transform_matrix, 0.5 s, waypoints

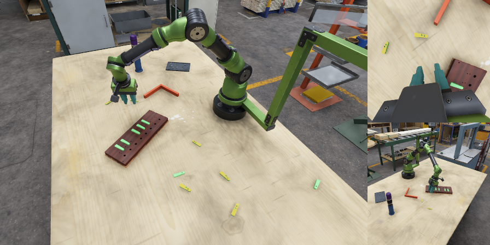R 450 -157 845, -11 -24 -96, -91 41 0, 28. Camera 520 583 1430, -29 -63 -72, -91 41 1
matrix: -0.399 -0.910 -0.109 0.450 -0.878 0.414 -0.239 -0.157 0.263 0.001 -0.965 0.845; gripper: 0.028

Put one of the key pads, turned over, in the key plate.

matrix: -0.841 -0.449 -0.302 0.443 -0.425 0.893 -0.147 -0.199 0.336 0.004 -0.942 0.838
